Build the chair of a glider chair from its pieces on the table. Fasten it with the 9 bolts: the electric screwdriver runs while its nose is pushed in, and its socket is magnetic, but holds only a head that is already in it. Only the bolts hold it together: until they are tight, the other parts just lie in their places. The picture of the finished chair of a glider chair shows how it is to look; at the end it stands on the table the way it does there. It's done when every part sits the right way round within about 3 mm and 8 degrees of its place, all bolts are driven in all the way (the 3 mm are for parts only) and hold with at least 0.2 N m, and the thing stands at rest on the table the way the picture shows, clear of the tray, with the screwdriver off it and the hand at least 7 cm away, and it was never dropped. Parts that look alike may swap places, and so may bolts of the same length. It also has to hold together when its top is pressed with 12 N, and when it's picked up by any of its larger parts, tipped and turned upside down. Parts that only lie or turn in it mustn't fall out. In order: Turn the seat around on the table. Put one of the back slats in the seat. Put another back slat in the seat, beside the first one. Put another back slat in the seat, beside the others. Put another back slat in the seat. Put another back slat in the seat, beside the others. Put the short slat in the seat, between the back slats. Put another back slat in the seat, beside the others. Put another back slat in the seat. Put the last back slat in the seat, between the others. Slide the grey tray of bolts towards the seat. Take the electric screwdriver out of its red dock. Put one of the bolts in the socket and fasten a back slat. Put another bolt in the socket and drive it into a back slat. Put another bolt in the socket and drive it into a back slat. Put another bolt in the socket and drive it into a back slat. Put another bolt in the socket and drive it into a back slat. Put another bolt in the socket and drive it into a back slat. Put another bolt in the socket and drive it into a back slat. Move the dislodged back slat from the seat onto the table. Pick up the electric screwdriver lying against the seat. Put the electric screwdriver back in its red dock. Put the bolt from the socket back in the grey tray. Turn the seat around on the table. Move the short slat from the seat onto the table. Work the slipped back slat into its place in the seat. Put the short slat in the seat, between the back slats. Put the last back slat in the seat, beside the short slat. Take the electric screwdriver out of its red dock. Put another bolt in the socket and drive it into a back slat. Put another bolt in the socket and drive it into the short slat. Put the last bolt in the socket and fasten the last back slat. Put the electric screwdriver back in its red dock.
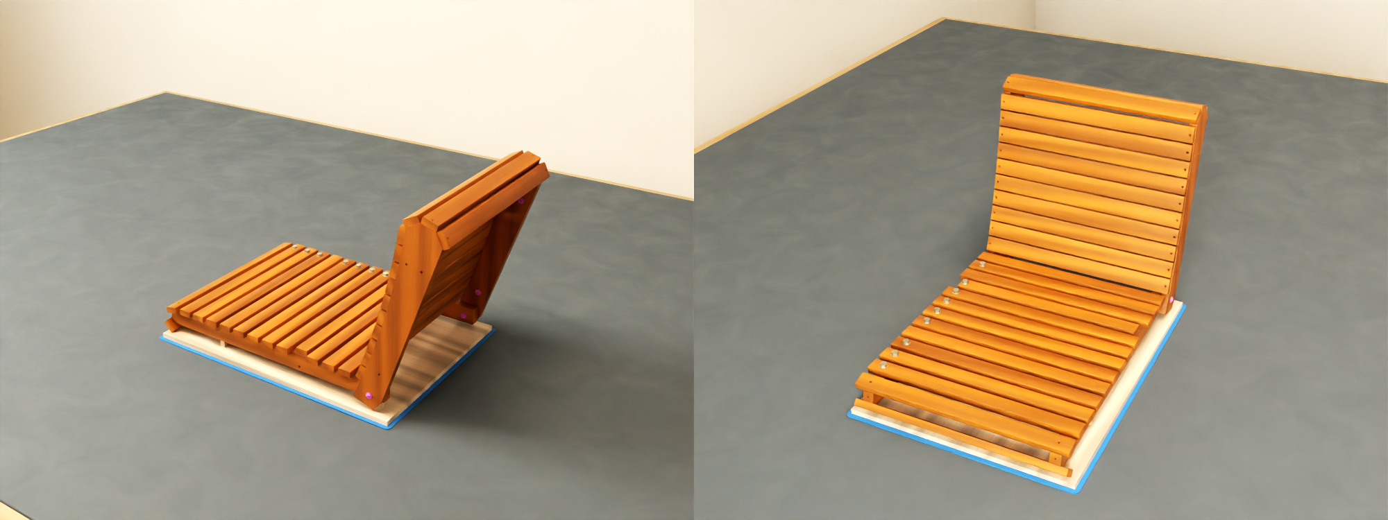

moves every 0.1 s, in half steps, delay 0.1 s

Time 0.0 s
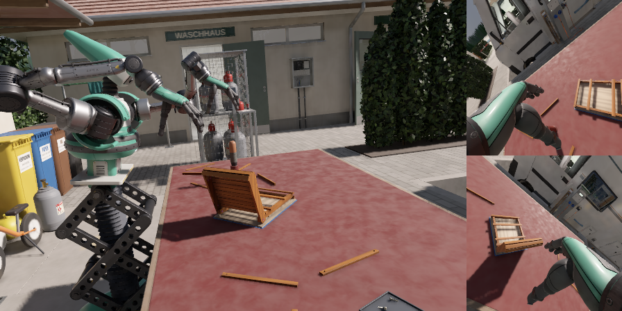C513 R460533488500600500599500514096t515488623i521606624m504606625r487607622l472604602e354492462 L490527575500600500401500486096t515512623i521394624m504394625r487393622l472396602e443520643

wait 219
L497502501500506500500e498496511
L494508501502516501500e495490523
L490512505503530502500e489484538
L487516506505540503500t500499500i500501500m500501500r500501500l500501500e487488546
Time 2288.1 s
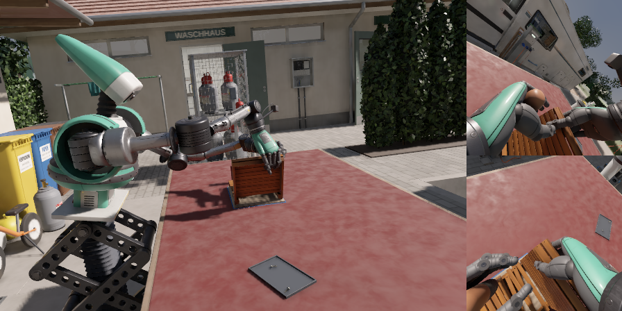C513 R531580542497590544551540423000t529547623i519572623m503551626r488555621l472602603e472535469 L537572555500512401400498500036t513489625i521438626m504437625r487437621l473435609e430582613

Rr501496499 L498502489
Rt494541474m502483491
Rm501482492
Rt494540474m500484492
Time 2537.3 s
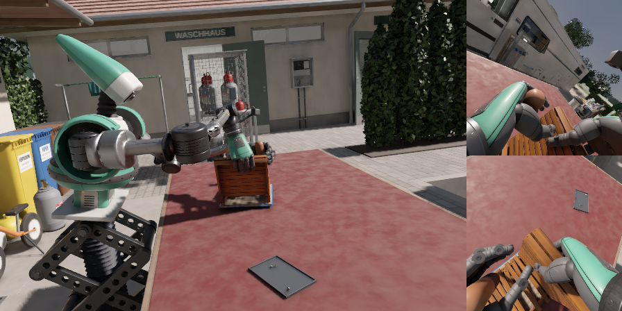C513 R510580535510588547527543414000t526544622i520557622m504546624r489546619l472551608e471538456 L525571542501517401400510501035t513488624i521438625m504438625r487437621l472435609e422586617

hold
hold
hold
hold
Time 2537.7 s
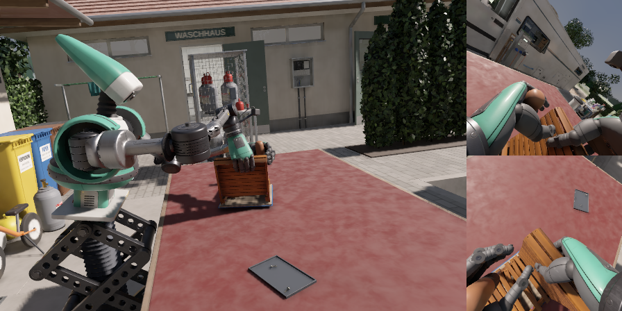C513 R510580535510588547527543414000t526544622i520558622m504546624r489546619l472551608e471538456 L525571542501517402400510501035t513488624i521438625m504438625r487437621l472435609e422586617

hold
hold
hold
hold
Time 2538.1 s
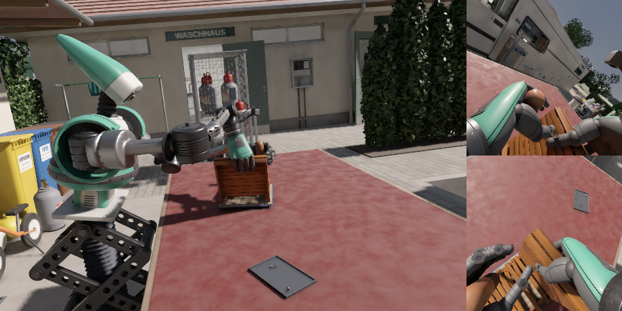C513 R510580535510588547527543414000t526544622i520557622m504546624r489546619l472551608e471538456 L525571542501517401400510501037t513489624i521438625m504438625r487437621l472435609e422586617

Lt502480500
hold
hold
hold
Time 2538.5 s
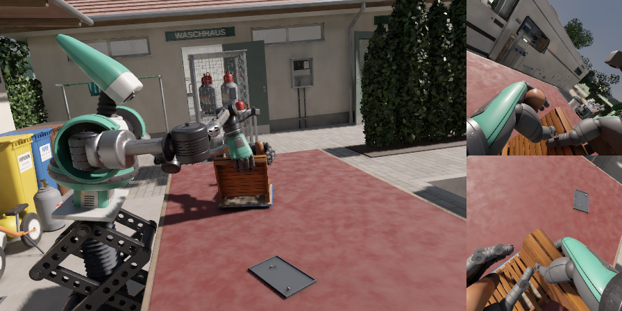C513 R510580535510588547527543414000t526543622i520557622m504546624r489546619l472551608e471538456 L525571542501517401400510501038t513491624i521438625m504438625r487437621l473435609e422586617

hold
Lt502477500
hold
hold
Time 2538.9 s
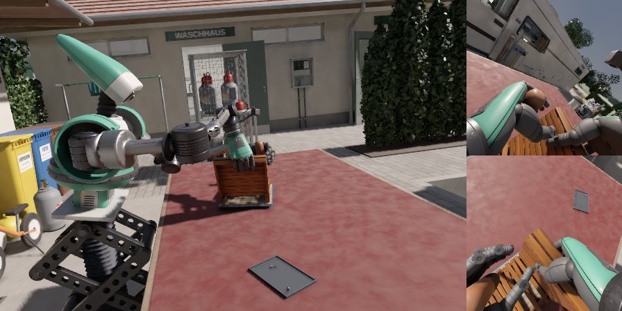C513 R510580535510588547527543414000t526544622i520557621m504546624r489546619l472551608e471537456 L525571542501517401400510501038t513491624i521438625m504438625r487437621l472435609e422586617

Lt501480500
Rm501489494
Lt502479500
Lt502479500
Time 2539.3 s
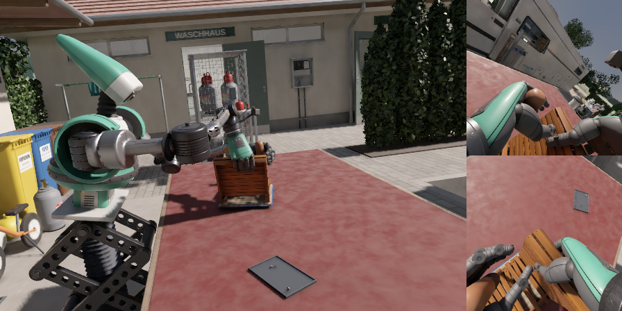C513 R510580535510588547527543414000t526544622i520557622m504546624r489546619l472551608e471537456 L525571542501517401400510501037t513490624i521438625m504438625r487437621l473435609e422586617

Rm501491494
Rm501489494
hold
hold
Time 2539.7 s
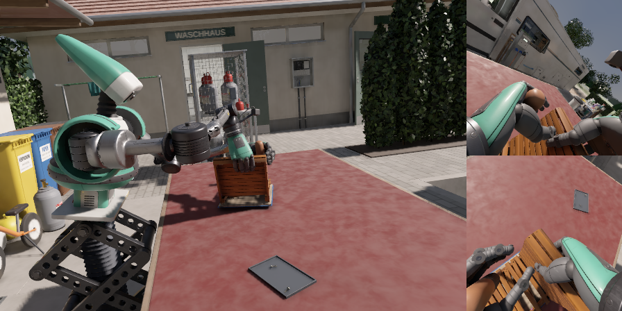C513 R510580535510588547527543414000t526544622i520557621m504545624r489545619l472551608e471537456 L525571542501517401400510501038t513491624i521438625m504438625r487437621l473435609e422586617

hold
hold
hold
hold
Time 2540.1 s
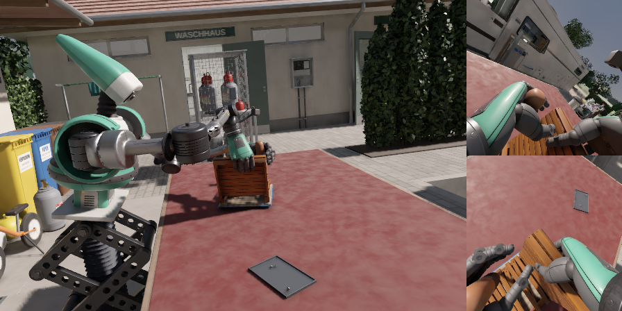C513 R510580535510588547527543414000t526544622i520557622m504545624r489545619l472551608e471538456 L525571542501517401401510501035t514488624i521438625m504438625r487437621l472435609e422586616

hold
hold
hold
L498500496497502501500
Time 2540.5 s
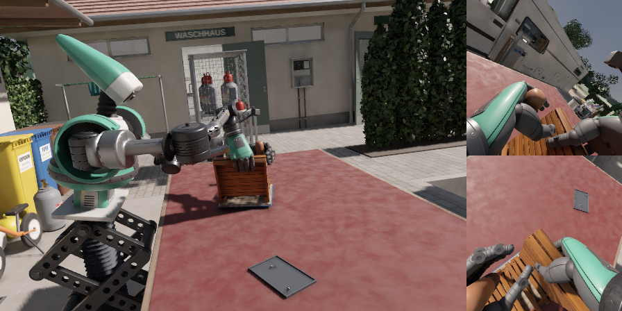C513 R510580535510588547527543414000t526544622i520557622m504545624r489546619l472551608e471538456 L525571542501516401401510501036t514489624i521438625m504438625r487437621l473435609e422587616

L500498500493504503500
L502498501491504506500
L502498504491504506500
L503496507490506505500
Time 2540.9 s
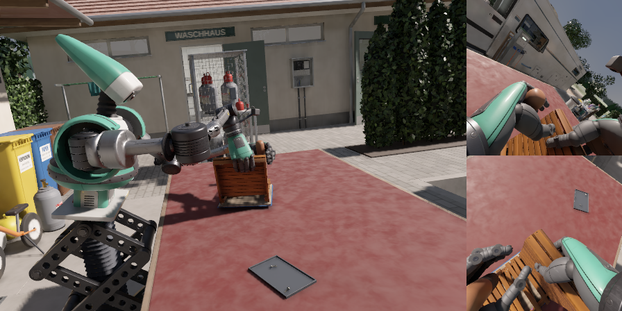C513 R510580535510588547527543414000t527544622i520557622m504545624r489546619l472551608e471537456 L525571543498513401400508503035t513488624i521438625m504438625r487437621l473435609e422587615

L505498508488506507500
L505496508488506507500
L505498508488506507500
L505498508487506508500
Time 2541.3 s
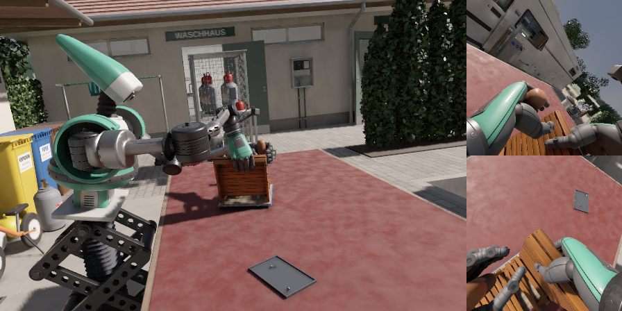C513 R510580536510588547527543414000t527543622i520556621m504545624r489546619l472551608e471537456 L525570545494506400400504506026t514479625i521438625m504438625r487437621l472435609e424587614

L506496509487504508500
hold
Rm502492495
Rm501494495 L497498498499502502500
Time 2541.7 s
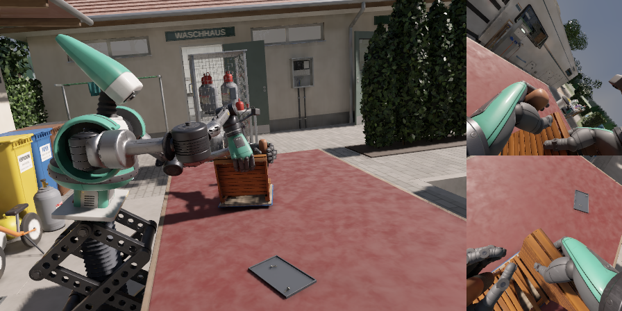C513 R510580536509588546528542414000t528543622i520556621m504545624r489546619l472551608e471537457 L526569547491499400400501509017t515470624i521438625m504438625r487437621l472435609e425588612

Rm502490495
hold
hold
hold
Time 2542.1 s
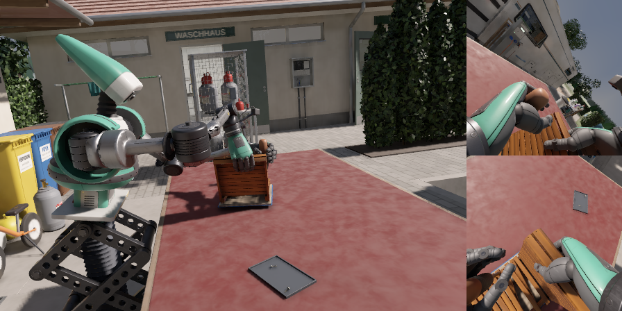C513 R510580536510588546527542413000t527543622i520555621m504544623r489546619l472551608e471537457 L526569547490499400400500510017t515469624i521438625m504438625r487437621l472435609e425588612

hold
Rm501490494
hold
hold
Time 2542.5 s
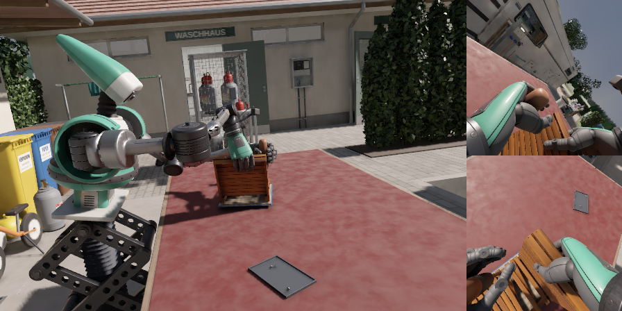C513 R510580536509588546528542414000t527543622i520555621m504544624r489546619l472551608e471537457 L526569547490499400400500510016t515469624i521438625m504438625r487437621l472435609e425588612

hold
hold
hold
hold
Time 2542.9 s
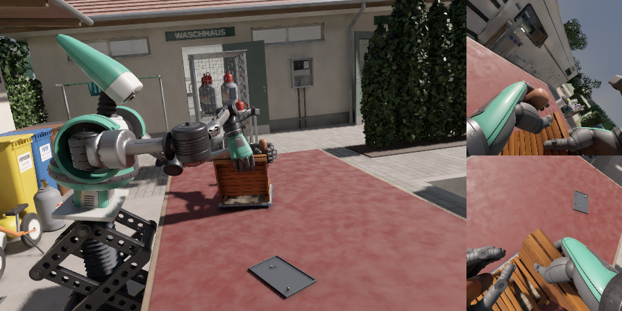C513 R510580536510589546528542413000t527543622i520555621m505544623r489546619l472551608e471537457 L526569547490499400400500510017t515469624i521438625m504438625r487437621l472435609e425588612

hold
Rt496539476
Rt496538476
hold
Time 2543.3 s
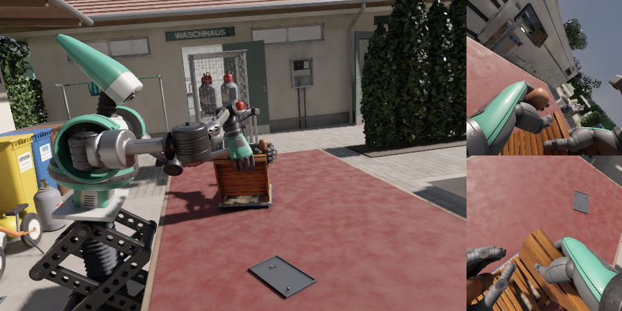C513 R510580536510588546528542414000t527543623i520555621m505545623r489546619l472551608e471537457 L526569547490499400400500510016t515469624i521438625m504438625r487437621l472435609e425588612

hold
hold
hold
hold
